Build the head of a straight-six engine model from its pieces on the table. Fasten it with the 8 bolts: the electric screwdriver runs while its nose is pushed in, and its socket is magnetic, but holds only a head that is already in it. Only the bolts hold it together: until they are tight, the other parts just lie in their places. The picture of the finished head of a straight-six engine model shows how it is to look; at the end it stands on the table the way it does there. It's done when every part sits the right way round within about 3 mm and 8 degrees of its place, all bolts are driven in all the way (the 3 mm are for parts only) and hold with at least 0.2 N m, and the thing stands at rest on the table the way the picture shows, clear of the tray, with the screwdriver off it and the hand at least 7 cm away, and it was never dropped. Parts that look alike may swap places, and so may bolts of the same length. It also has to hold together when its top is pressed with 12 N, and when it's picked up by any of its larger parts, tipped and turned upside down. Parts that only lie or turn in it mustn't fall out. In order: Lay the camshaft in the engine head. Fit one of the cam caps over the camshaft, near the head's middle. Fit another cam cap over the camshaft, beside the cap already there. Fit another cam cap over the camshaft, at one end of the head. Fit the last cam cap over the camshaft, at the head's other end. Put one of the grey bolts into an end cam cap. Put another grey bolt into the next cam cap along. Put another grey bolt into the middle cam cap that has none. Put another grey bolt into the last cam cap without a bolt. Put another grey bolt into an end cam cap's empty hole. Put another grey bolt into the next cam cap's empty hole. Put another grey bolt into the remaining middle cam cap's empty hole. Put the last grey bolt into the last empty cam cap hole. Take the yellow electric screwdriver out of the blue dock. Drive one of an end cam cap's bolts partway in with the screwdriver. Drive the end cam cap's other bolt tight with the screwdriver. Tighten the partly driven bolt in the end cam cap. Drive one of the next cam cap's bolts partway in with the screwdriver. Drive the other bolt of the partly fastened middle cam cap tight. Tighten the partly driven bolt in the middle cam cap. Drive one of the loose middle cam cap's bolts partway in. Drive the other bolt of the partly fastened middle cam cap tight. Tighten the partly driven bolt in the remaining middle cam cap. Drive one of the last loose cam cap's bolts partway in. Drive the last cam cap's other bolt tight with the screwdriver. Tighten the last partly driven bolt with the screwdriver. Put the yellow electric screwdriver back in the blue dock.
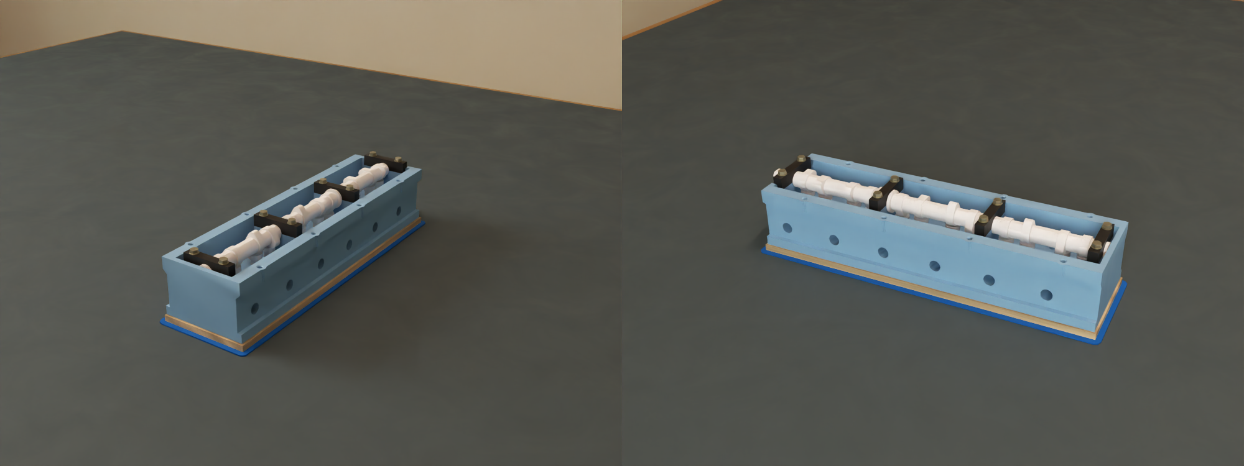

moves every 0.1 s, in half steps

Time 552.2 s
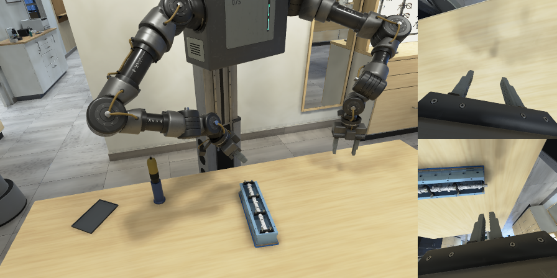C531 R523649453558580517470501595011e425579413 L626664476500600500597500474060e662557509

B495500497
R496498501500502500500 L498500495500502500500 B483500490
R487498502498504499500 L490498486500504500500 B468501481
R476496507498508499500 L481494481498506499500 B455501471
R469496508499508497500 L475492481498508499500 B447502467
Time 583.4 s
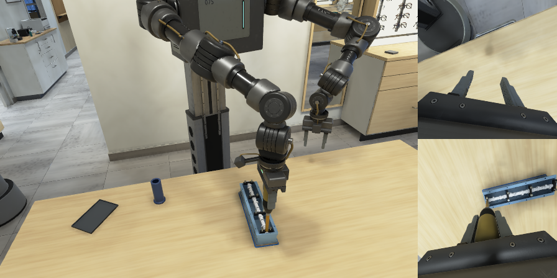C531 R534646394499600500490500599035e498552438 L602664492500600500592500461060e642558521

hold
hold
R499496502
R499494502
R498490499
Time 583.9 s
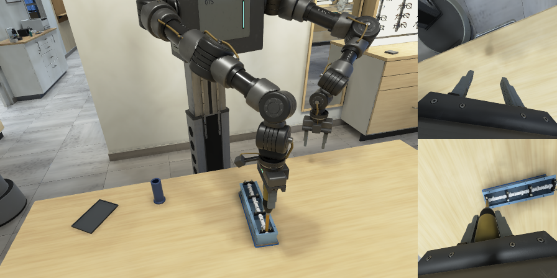C531 R534646394499600500490500599035e497551438 L602664492500600500592500461060e642558521

R498486499
R498482499
R496480499
R496478499
R494482498
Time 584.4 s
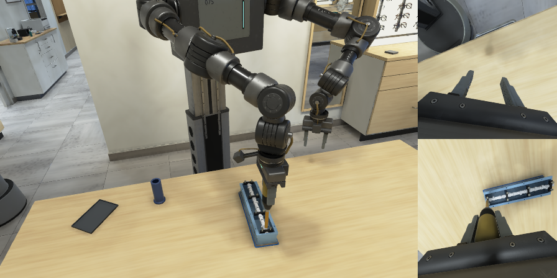C531 R533642394499600500490500599035e494548435 L602664492500600500592500461060e642558521

R496486499501500498500
R496492499
hold
hold
hold
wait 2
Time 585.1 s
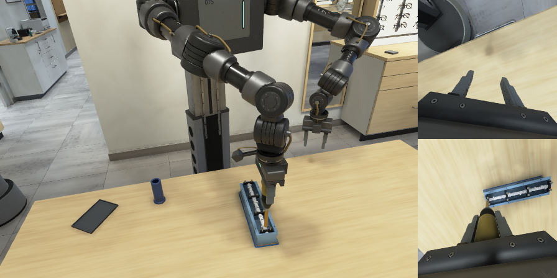C531 R532641394500600500490500599035e492547433 L602664492500600500592500461060e642558521

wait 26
R497500501
R496502501
R494504500
R491504501
R492506504
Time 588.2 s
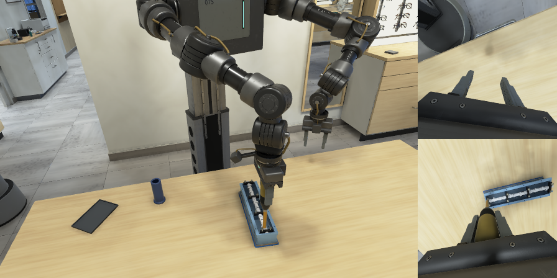C531 R531642394500600500490500599035e491547432 L602664492500600500592500461060e642558521

R493506502
R496504501
R498504499
R500504500
R500504500
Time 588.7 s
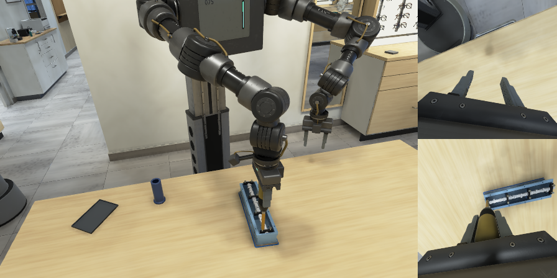C531 R530644394500600500490500599035e490549432 L602664492500600500592500461060e642558521

hold
R499500502500508500500
R499500502500522500500
R500500500500534500500
R500500500500540500500
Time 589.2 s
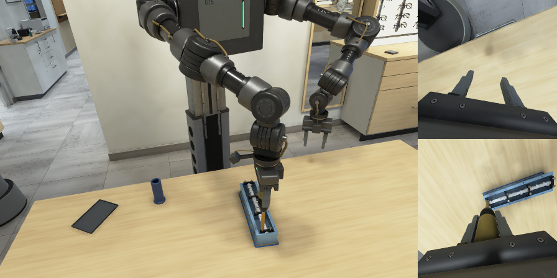C531 R530644394500600500500500600035e491550433 L602664493500600500592500461060e642558521

R500500500500540500500
R500500500498540499500
R500500500500540500500
R498500499500540500500
R498500499500532500500
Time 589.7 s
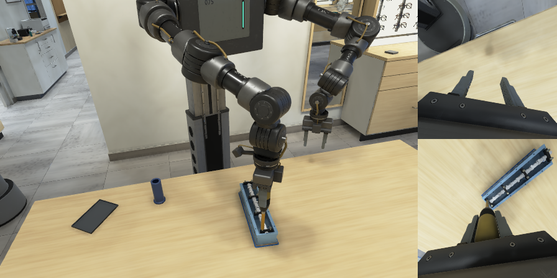C531 R530644394500600500536500593035e491551434 L602664493500600500592500461060e642558521

R499500502500516500500
R500500500500498500500
R500500500500478500500
R501500498498464499500
R501500498498460499500
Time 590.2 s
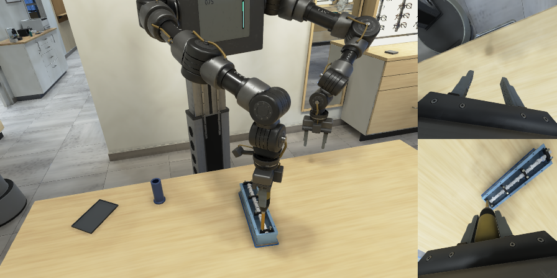C531 R530644394500600500533500594035e491551433 L602664493500600500592500461060e642558521

R499500497500460500500
R499502497500460500500
R501502498497460501500
R501502498497460501500
R501502498500468500500
